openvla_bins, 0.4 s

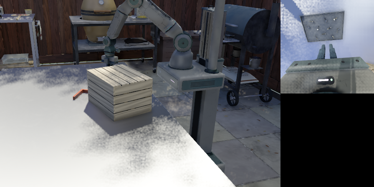R -212 -145 1960, -2 93 37, 85 21 -48, 13. Base. Camera 662, 2 -93 -37

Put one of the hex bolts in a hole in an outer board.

127 138 135 128 128 128 30 128 128 128
